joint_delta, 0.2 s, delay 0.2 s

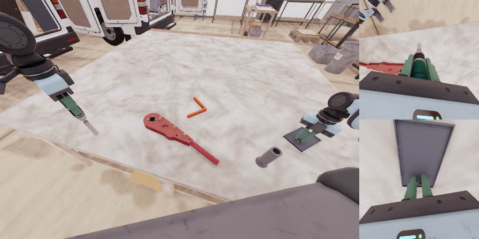R joints 82 80 -68 67 98 -82 -138, 403 -645 26, -9 16 -98, -85 -53 -1, 13. L joints 135 47 -96 93 101 -95 -2, 541 278 247, 0 0 -100, 74 68 0, 30. Torso joints 383. Base. Head -10 49. Camera 200 -14 522, 64 -11 -76, -17 -98 0

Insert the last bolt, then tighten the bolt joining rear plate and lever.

R540516535555496412628487 L501499500499500499500470 B500500500
